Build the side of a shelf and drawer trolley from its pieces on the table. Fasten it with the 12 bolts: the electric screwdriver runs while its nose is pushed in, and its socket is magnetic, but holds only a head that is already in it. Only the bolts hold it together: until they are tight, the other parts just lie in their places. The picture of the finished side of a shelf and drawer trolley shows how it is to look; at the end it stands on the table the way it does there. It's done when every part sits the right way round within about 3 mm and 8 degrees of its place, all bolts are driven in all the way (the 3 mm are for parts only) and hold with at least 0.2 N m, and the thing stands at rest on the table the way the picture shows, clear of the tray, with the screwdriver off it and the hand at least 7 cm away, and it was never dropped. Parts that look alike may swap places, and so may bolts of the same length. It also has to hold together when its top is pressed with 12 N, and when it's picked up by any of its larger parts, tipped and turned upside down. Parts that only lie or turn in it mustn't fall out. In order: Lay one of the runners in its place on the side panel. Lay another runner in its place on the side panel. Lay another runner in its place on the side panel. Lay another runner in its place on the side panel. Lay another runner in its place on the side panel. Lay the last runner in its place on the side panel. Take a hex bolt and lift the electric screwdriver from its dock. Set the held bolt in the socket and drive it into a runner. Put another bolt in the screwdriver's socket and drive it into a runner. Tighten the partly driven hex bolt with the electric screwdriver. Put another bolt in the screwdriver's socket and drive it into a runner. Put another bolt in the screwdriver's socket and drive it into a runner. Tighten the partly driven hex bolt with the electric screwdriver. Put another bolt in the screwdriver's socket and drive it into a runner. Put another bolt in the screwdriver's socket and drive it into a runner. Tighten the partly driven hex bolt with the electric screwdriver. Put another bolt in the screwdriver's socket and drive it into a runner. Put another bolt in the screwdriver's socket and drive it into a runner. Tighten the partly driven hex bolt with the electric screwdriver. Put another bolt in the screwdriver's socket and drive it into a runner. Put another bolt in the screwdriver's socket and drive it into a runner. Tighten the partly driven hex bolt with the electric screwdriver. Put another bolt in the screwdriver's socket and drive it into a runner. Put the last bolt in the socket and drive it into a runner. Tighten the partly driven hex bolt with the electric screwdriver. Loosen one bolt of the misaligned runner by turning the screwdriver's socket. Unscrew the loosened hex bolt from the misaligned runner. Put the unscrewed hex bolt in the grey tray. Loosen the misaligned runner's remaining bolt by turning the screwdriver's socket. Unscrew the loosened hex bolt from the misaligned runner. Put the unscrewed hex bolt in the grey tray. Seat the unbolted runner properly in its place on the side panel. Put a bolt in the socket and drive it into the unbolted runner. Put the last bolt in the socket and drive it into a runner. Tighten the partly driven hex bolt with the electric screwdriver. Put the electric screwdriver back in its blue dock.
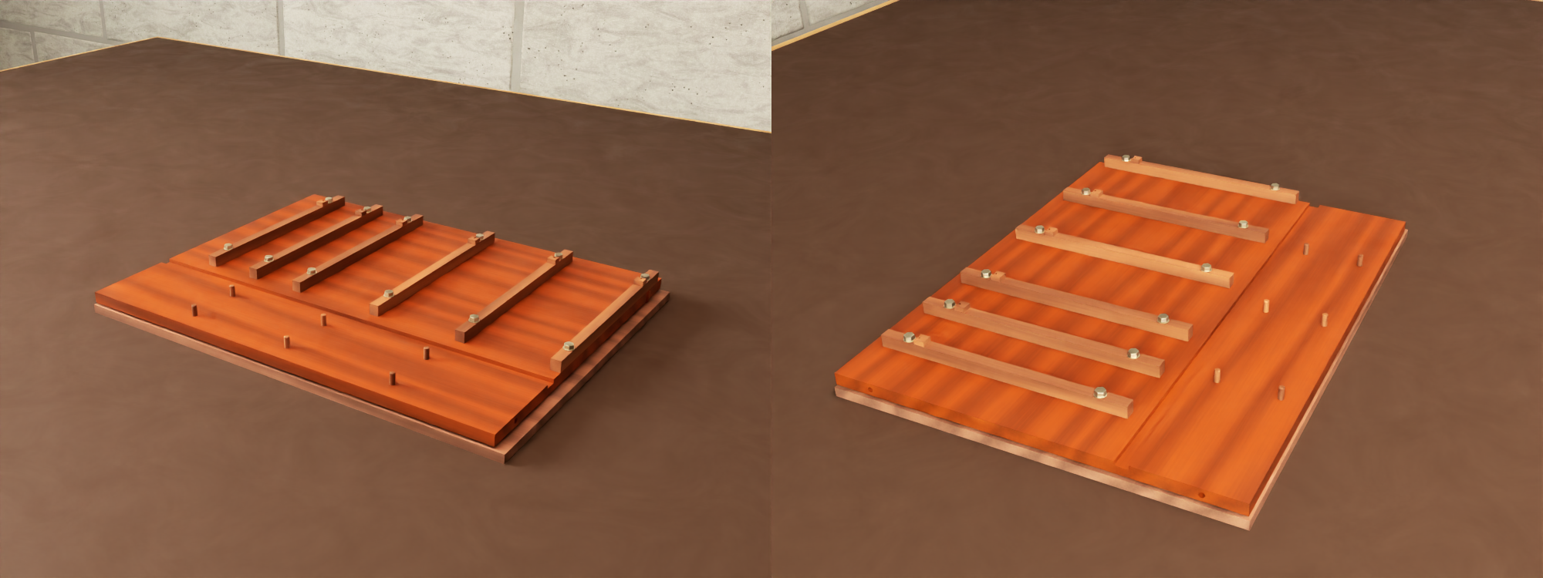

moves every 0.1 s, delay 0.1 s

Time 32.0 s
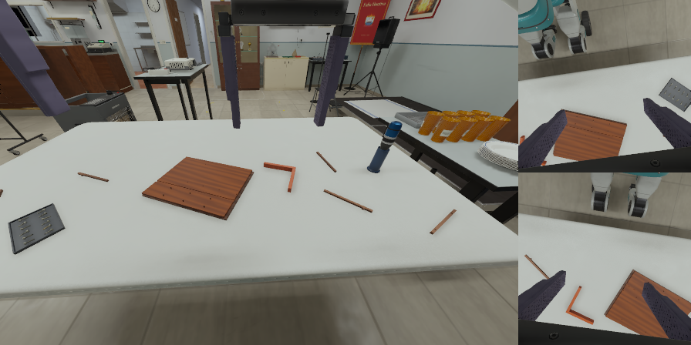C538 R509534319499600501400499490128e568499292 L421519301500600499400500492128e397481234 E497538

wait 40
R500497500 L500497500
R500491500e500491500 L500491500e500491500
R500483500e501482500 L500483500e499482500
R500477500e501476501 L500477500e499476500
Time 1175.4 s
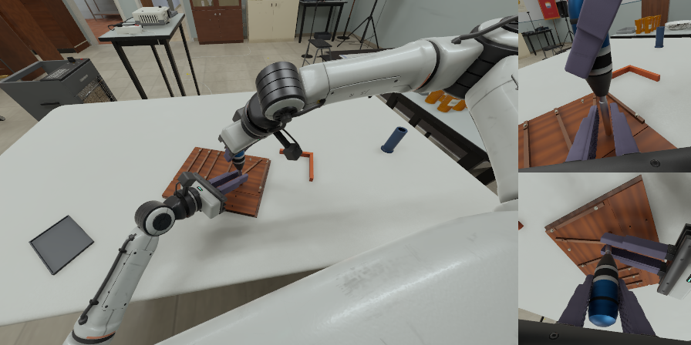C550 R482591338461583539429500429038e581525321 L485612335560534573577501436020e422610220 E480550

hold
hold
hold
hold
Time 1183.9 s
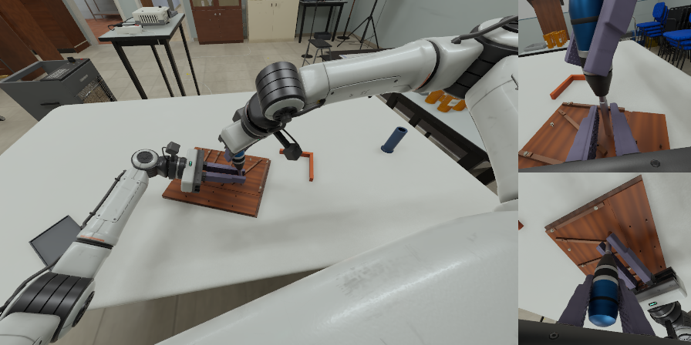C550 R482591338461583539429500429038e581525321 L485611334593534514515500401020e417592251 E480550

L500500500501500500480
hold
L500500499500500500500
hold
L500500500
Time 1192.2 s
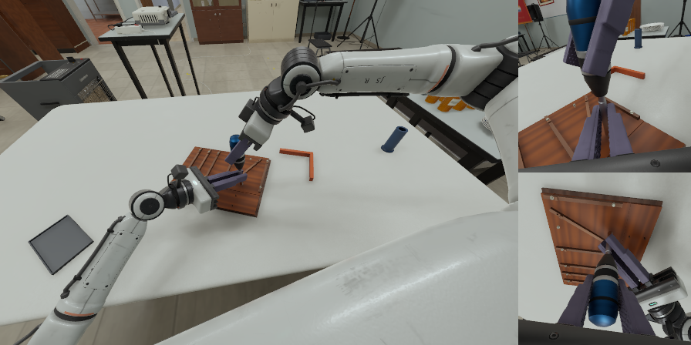C550 R481591337446583512478500402038e590529318 L485611335572534561565501424011e413605227 E480550

hold
hold
hold
hold
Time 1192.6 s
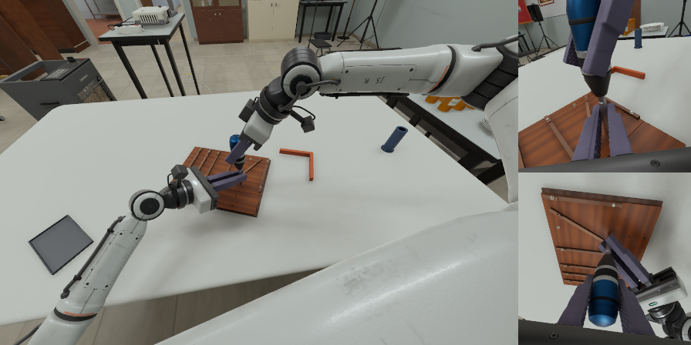C550 R481591337446583512478500402038e590529318 L485611335572534561565501424011e413605227 E480550

hold
hold
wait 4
R500500501500504500500
R501500502500511500500
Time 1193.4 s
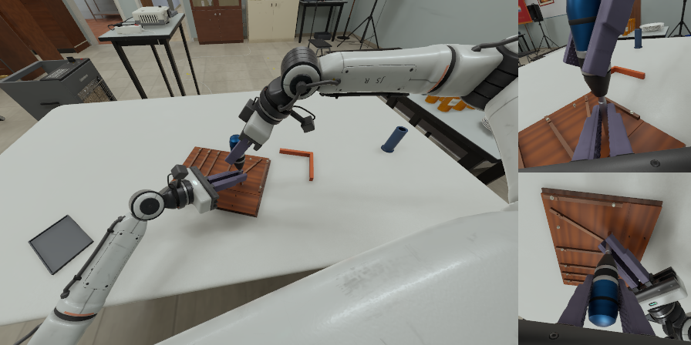C550 R481591337446583513477500403038e590529318 L485611335572534561565501424011e413605227 E480550

R501500503500516500500
R501500503500518500500
R501500503500518500500
R501499503500517500500
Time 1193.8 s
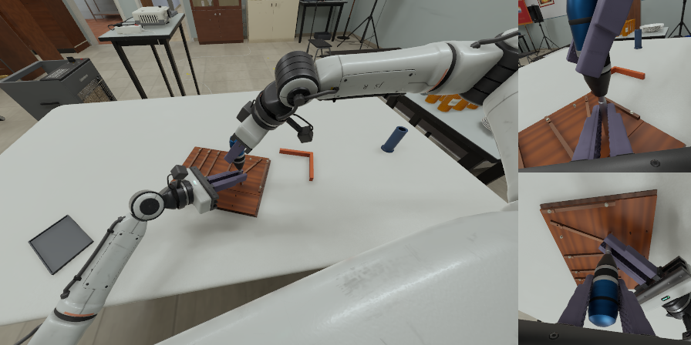C550 R481591337451583525454500411038e588527319 L485611335572533561565501424011e413605227 E480550

R502499502500517500500
R502500502500517500500
R502500502500517500500
R502500502500517500500
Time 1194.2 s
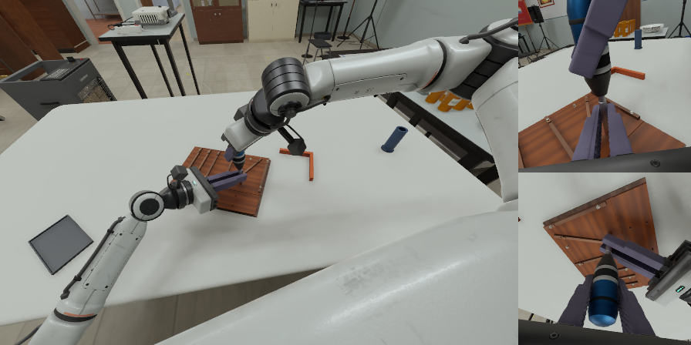C550 R482591338459583537432500426038e583526320 L485611335572533561565501424011e413605227 E480550

R502500501500517500500e481492505
R502500501501518500500 Le499497500
R502500501500517499500
R502500501500517499500
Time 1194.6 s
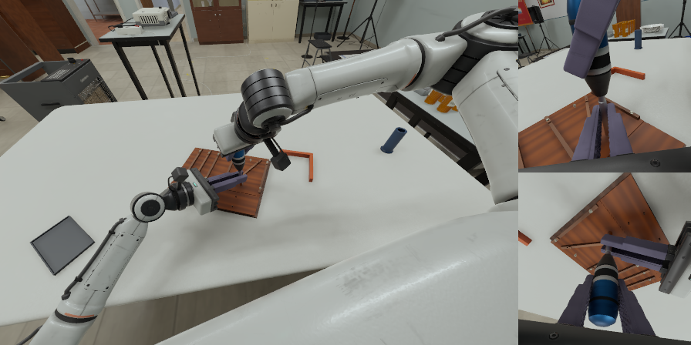C550 R483591338471583547415500447038e575524322 L485612335572533561565501424011e413605226 E480550

R503500501500517500500
R503499500501517500500
R502499500500514500500
hold
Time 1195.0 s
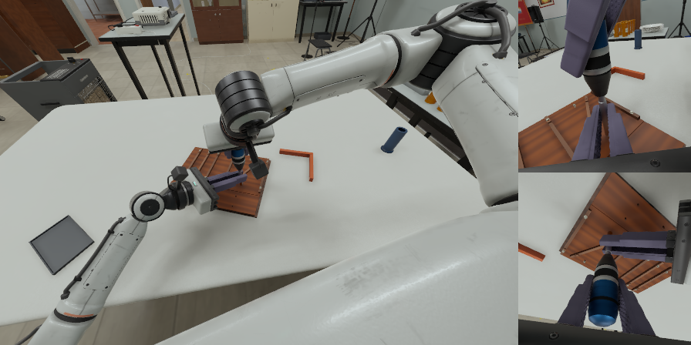C550 R484591338484583553404500471038e566523323 L485611334572533561565501424011e413605226 E480550

hold
hold
hold
L499500500499500500515
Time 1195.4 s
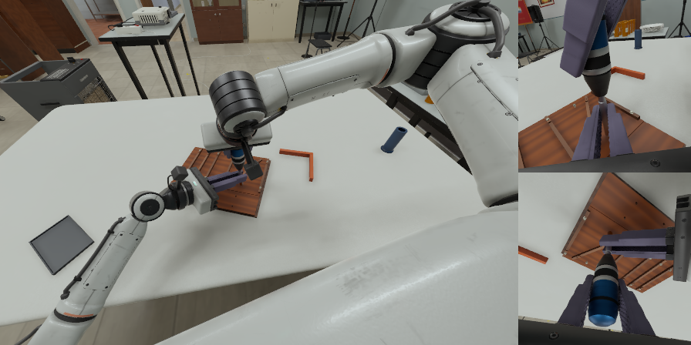C550 R484591338485583553404500474038e564523323 L485611334572533561565501424011e413605226 E480550

L499500501499500500509
hold
hold
L501501499500502500500
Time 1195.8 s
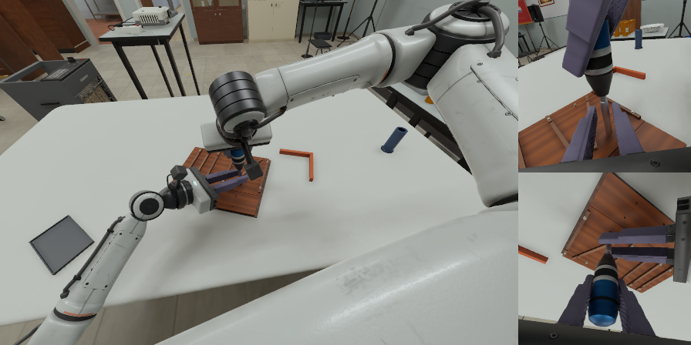C550 R484591338485583553404500473038e564522323 L485611335572533561565501424021e413605227 E480550

L502501498500509500500
L502501498500515500500
L502500499500518500500
L502499498500518500500
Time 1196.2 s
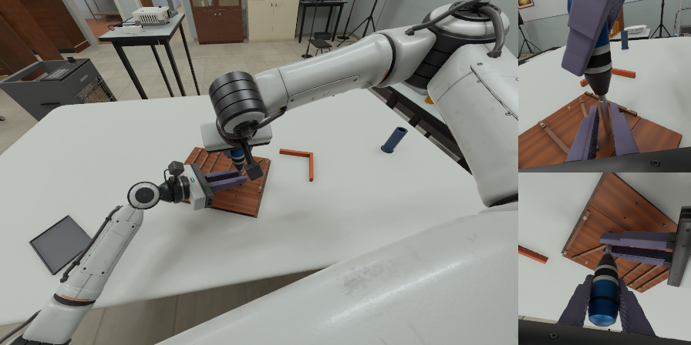C550 R484591338485583553404500473038e564522323 L485612334581533549552501414020e412602231 E480550

L501499498500518501500
L501500498500518501500
L501500498500518500500
L501500498500518500500
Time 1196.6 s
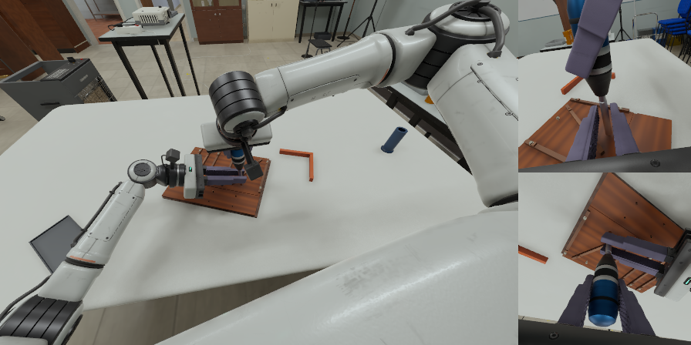C550 R484591338485583553404500474038e564522323 L485612334591533525526501403020e413596243 E480550

L500500498500518501500
L500500498500516501500
hold
L500500499499502500500
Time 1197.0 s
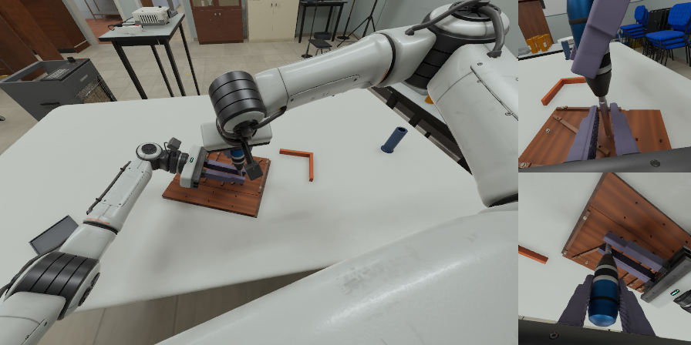C550 R484591338485583553404500474038e564522323 L485611334594533502501501400020e419587258 E480550

L499501499
L499500501500500501480
hold
L500500500
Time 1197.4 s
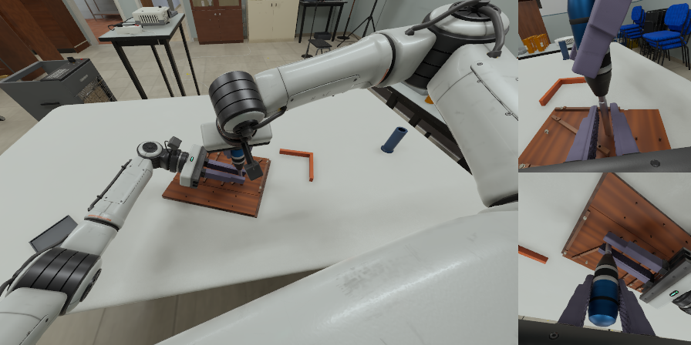C550 R484591338485583553404500474038e564522323 L485611334594534501500501400018e419586259 E480550

hold
hold
hold
hold
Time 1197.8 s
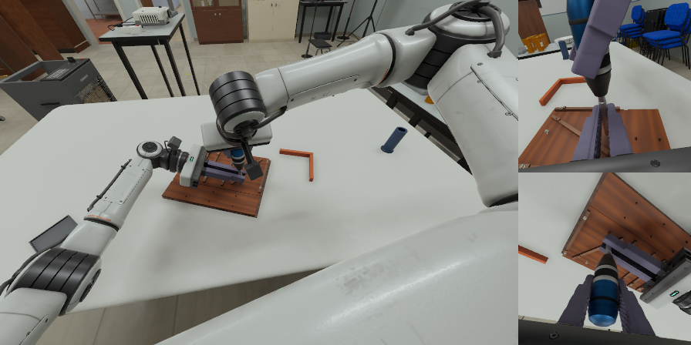C550 R484591338485583553404500473038e564523323 L485611334594534501500501400011e419586259 E480550

hold
hold
hold
hold
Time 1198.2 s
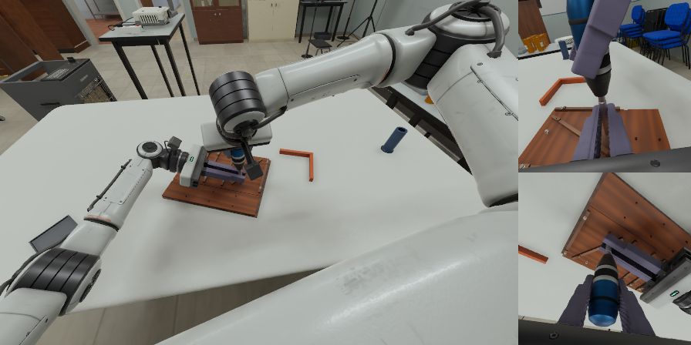C550 R484591338485583553404500474038e564523323 L485612334594534501500501400011e419586259 E480550

hold
hold
hold
hold
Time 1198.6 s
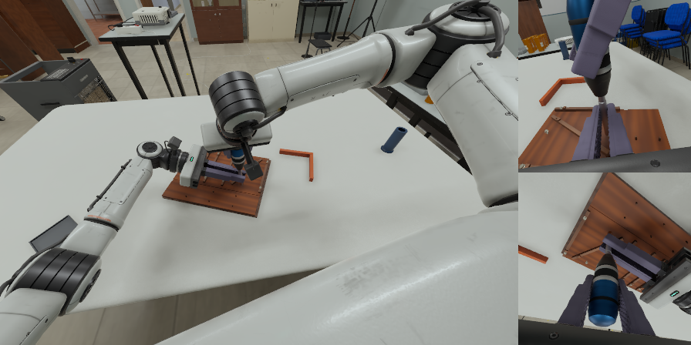C550 R484591338485583553404500474038e564522323 L485611334594534501500501400011e419586259 E480550

hold
hold
hold
hold
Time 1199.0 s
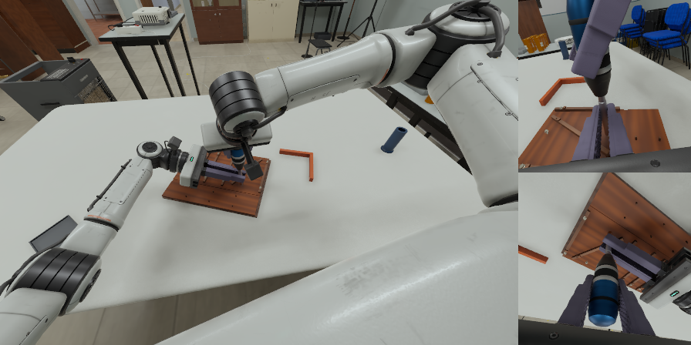C550 R484591338485583553404500474038e564523323 L485611334594534501500501400011e419586259 E480550

hold
hold
hold
hold
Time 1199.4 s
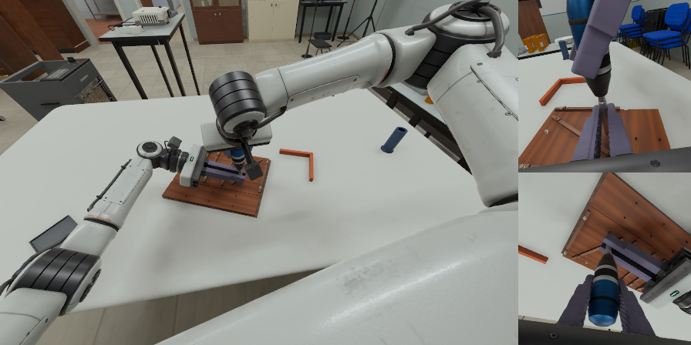C550 R484591338485583553404500474038e564523323 L485611334594534501500501400011e419586259 E480550

hold
hold
hold
hold
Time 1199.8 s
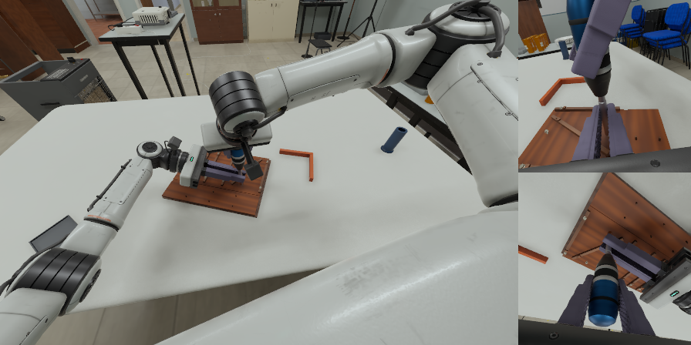C550 R484591338485583553404500473038e564523323 L485611334594534501500501400011e419586259 E480550

hold
hold
hold
hold
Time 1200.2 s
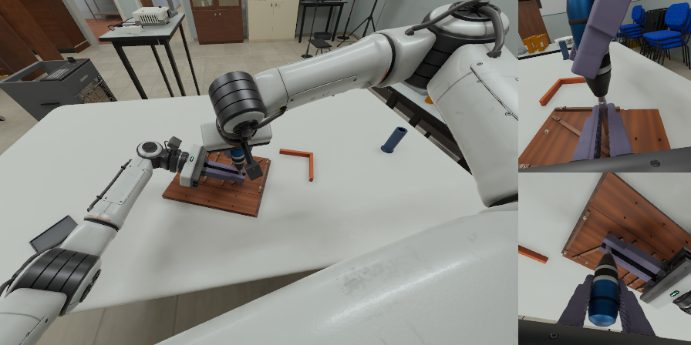C550 R484591338485583553404500474038e564522323 L485611334594534501500501400011e419586259 E480550

hold
hold
hold
hold
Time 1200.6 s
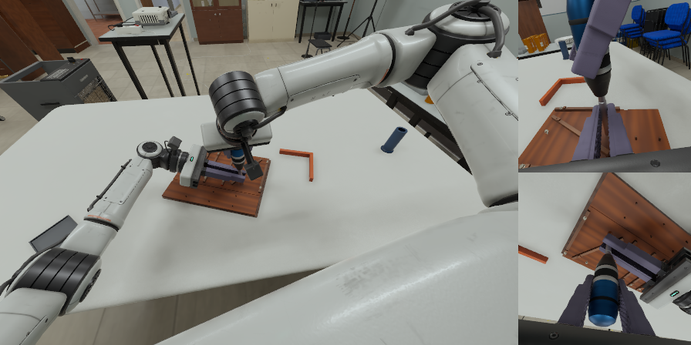C550 R484591338485583553404500474038e564522323 L485611334594534501500501400011e419586259 E480550

hold
hold
hold
hold
